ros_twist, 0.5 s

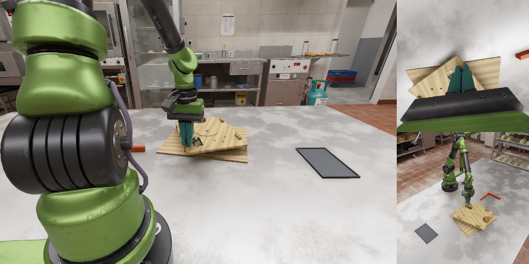R 313 -102 58, 0 -1 -100, 23 97 -1, 6. Camera -174 -122 314, 90 -2 -43, -3 -100 -1

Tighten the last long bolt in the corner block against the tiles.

twist: {linear: {x: 0.006, y: 0.006, z: 0.000}, angular: {x: 0.00, y: 0.00, z: -1.44}}
gripper: {position: 0.005}
